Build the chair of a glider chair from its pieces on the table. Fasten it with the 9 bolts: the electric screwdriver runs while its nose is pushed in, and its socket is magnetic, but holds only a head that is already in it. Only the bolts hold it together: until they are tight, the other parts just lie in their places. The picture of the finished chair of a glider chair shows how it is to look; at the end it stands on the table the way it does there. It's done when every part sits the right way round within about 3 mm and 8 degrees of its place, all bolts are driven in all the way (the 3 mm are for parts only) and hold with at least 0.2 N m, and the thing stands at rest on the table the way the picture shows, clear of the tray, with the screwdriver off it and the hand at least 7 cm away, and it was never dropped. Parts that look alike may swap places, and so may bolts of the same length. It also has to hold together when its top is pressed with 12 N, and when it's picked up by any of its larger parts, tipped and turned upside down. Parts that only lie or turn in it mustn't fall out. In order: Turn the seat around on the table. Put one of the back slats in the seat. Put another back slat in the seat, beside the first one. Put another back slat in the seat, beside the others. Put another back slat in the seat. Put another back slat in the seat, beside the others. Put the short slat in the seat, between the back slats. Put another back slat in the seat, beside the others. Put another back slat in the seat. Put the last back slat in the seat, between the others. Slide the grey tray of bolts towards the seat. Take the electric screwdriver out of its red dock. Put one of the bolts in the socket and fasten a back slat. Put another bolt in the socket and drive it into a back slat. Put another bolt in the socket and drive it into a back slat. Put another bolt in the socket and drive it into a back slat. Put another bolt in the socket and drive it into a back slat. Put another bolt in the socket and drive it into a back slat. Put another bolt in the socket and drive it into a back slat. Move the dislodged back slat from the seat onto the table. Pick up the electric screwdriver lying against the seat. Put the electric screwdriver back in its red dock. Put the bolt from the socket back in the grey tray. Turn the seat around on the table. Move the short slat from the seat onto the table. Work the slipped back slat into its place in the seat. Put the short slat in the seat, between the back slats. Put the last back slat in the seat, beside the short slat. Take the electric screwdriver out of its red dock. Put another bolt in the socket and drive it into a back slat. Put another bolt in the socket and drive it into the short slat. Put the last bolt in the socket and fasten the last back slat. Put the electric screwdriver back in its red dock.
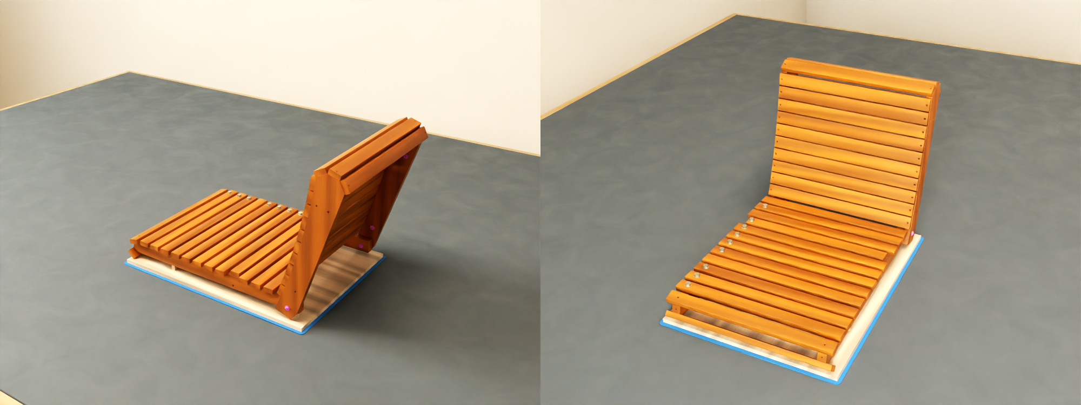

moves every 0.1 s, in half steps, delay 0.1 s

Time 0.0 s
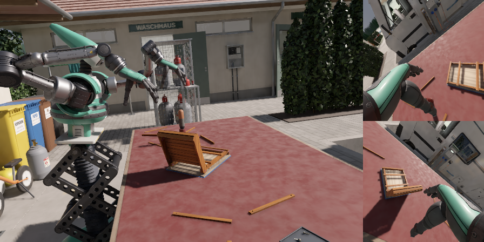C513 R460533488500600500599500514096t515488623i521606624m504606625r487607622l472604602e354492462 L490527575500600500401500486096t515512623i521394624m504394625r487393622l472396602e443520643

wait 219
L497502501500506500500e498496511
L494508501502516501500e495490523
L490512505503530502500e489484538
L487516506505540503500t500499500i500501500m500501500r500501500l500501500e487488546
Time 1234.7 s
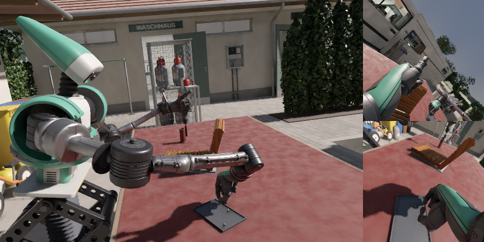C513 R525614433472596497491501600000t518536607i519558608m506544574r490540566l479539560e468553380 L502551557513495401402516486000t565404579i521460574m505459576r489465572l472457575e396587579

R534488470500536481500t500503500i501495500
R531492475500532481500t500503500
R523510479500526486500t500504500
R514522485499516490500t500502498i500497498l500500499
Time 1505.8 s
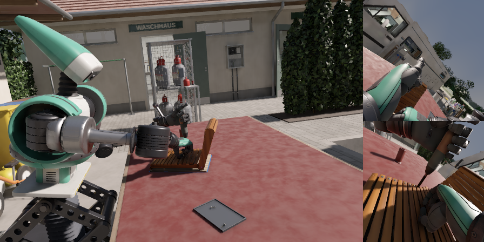C513 R496612536512595530561469573000t517536606i518558608m506543574r490540566l479539559e477553420 L497563542517493402406528481000t554400578i522459564m505453579r489455578l471448580e388599565

hold
hold
Li500500497
Lm500500496
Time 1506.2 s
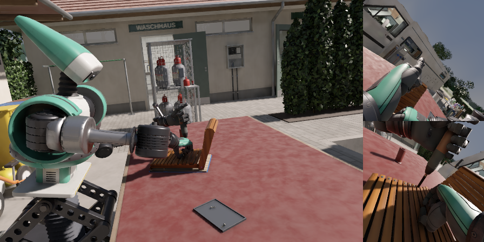C513 R496612536512595530561470573000t518536607i518558608m506543574r490540566l479539559e477553420 L497563542517492402406528481000t554400578i522459563m505453579r489456578l471449580e388599565

hold
Ll500501498
Rt500500499 Li500500497
Rt500499499 Lm500500496r500500496
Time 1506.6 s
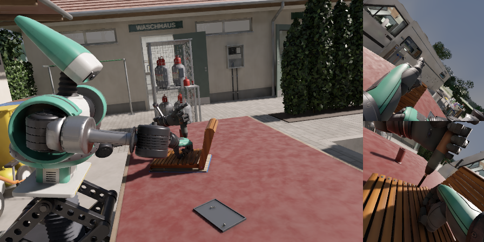C513 R496612536512595530561470573000t518536607i518558608m506543574r490540566l479539559e477553420 L497563542517493402406528482000t554400578i522459562m505454578r489457578l471449580e388599565

hold
Lm500500495
Rt500499501
hold
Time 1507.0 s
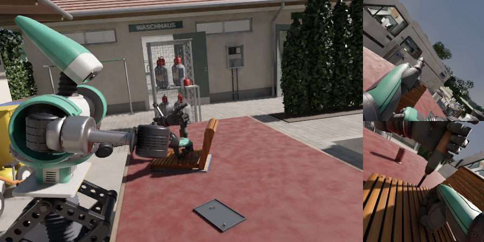C513 R496612536512595530561469573000t518536605i518558608m506543574r490540566l479539559e477554420 L497563542517493402406528482000t554400578i522459562m505455578r489457577l471449580e388599565

Lm500500495
hold
Li501499498r499500496
hold
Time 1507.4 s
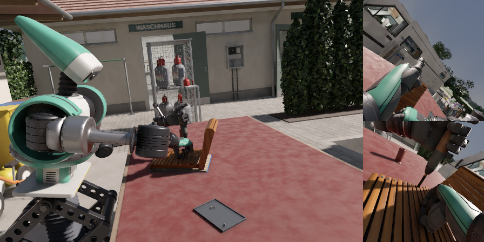C513 R496612536512595530561469573000t518536606i518558608m506543574r490540566l479539559e477554420 L497563542517493402406528482000t554400578i522460561m505455578r489457577l471449580e388599565

hold
Rt499499501 Li500499498r500500495
hold
hold
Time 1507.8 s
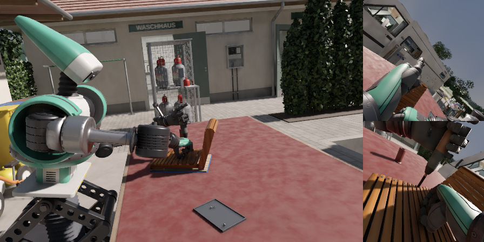C513 R496612536512595530561469573000t518536606i518558608m506543574r490540566l479539559e477553420 L497563542517493402406528482000t554400578i523458561m505456578r488458577l471449580e388599565

Rt500499501 Li500499498
hold
hold
Rt500499501 Li500499498
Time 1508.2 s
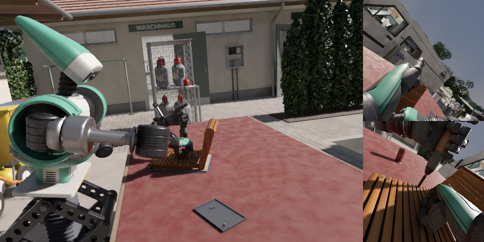C513 R496612536512595530561470573000t517536606i518558608m506543574r490540566l479539559e477553420 L497563542517493402406528482000t554400578i522458560m505456577r488458577l471449580e388599565

hold
hold
Li500499498
hold
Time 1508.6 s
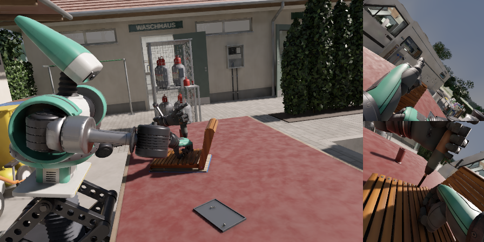C513 R496612536512595530561470573000t517536607i518558608m506543574r490540566l479539559e477553420 L497563542517493402406528482000t554400578i522458560m505456578r488458577l471449580e388599565

hold
Li500499498m500499495
hold
hold
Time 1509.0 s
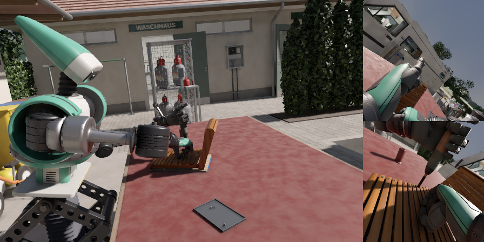C513 R496612536512595530561470573000t517536607i518558608m506543574r490540566l479539559e477553420 L497563542517493402406528482000t554400578i523458560m505456577r488459577l471449580e388599565

Li500499498
hold
Rt500498501
Li500499498
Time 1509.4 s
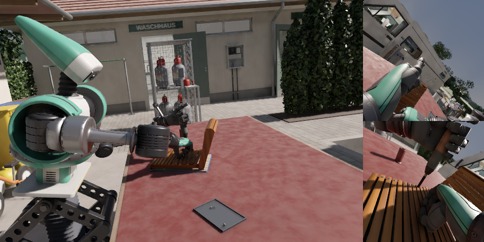C513 R496612536512595530561470573000t517536607i518558608m506543574r490540566l479539559e477553420 L497563542517493402406528482000t554400578i523458559m505456577r488459577l471449580e388599565

Lm500499495
hold
hold
Rt500499500 Li500499498
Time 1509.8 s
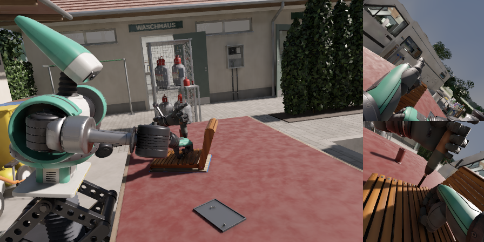C513 R496612536512595530561469573000t518536607i518558608m506543574r490540566l479539559e477553420 L497563542517493402406528482000t554400578i523458559m505456577r488459577l471449580e388599565

hold
hold
hold
hold
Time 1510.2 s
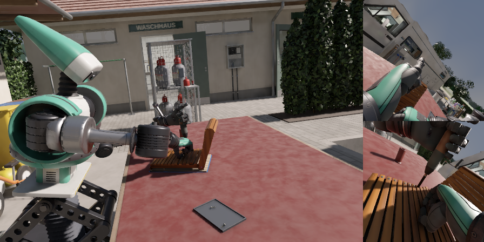C513 R496612536512595530561470573000t518536606i518558608m506543574r490540566l479539559e477553420 L497563542517493402406528482000t554400578i523458559m505456577r488459577l471449580e388599565

hold
hold
hold
hold
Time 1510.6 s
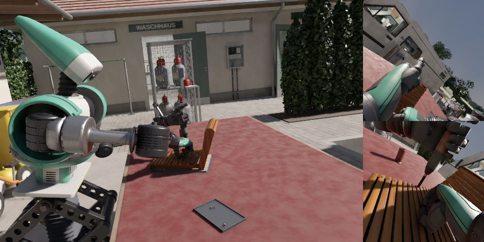C513 R496612536512595530561470573000t518536606i518558608m506543574r490540566l479539559e477553420 L497563542517493402406528482000t554400578i523458558m505456577r488459577l471449580e388599565

hold
Rt499498501
hold
hold
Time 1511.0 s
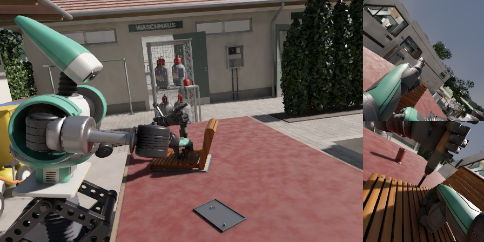C513 R496612536512595530561469573000t518536606i518558608m506543574r490540566l479539559e477553420 L497563542517493402406528482000t554400578i523458558m505457577r488459577l471449580e388599565

hold
hold
hold
hold
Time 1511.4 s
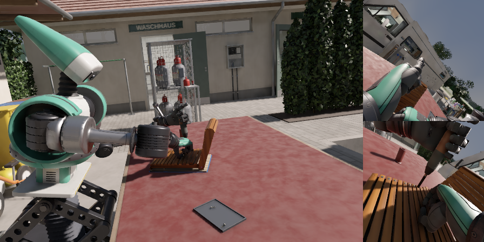C513 R496612536512595530561469573000t517536606i518558608m506543574r490540566l479539559e477553420 L497563542517493402406528482000t554400578i523458558m505457577r488459577l471449580e388599565

hold
hold
Rt500499501
hold
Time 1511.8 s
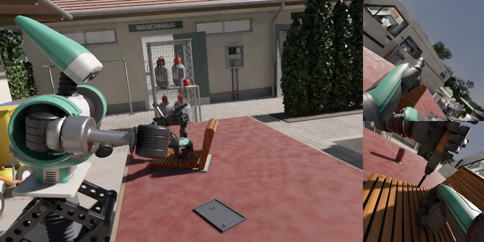C513 R496612536512595530561470573000t517536606i518558608m506543574r490540566l479539559e477553420 L497563542517493402406528482000t554400578i523458558m505457577r488459577l470449580e388599565

hold
hold
hold
hold
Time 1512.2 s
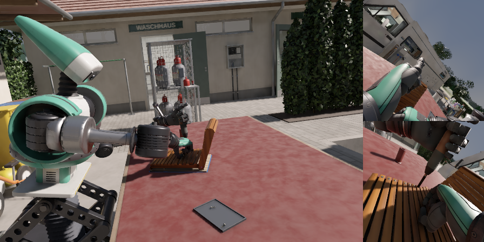C513 R496612536512595530561470573000t517536606i518558608m506543574r490540566l479539559e477553420 L497563542517493402406528482000t554400578i523458558m505457577r488459577l470449580e388599565

hold
hold
hold
hold
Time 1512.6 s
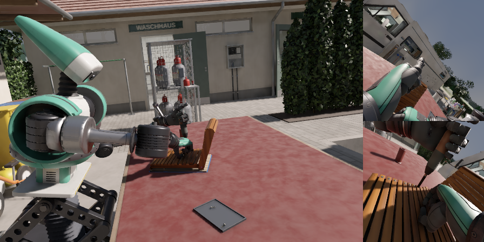C513 R496612536512595530561470573000t517536606i518558608m506543574r490540566l479539559e477553420 L497563542517493402406528482000t554400578i523458558m505457577r488459577l470449580e388599565

hold
hold
Rt500498500
hold
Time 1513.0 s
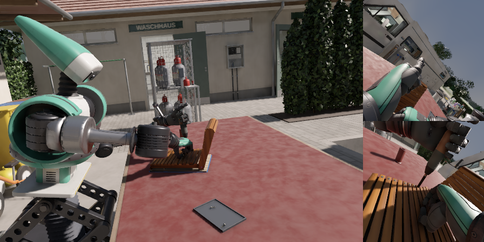C513 R496612536512595530561469573000t517536606i518558608m506543574r490540566l479539559e477553420 L497563542517493402406528482000t554400578i523458558m505455577r488458576l470448580e388599565

Rt500499500 Li500499499m500500496r500500496
hold
Rt500499501
Lm500500496
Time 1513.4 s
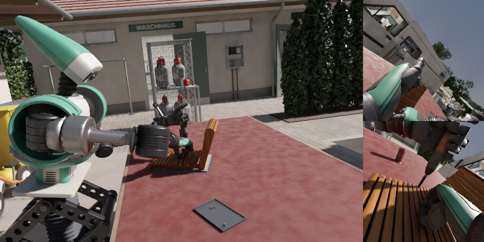C513 R496612536512595530561470573000t518536606i518558608m506543574r490540566l479539559e477553420 L497563542517493402406528482000t554400578i523458557m505456576r489459575l470449580e388599565

Lr500500496
hold
hold
hold
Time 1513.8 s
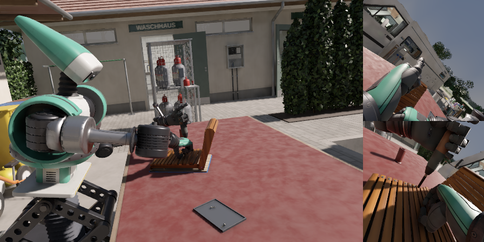C513 R496612536512595530561470573000t518536606i518558608m506543574r490540566l479539559e477553420 L497563542517493402406528482000t554400578i523457557m505457576r489459575l470449580e388599565

Li500499499
hold
hold
Li500498500
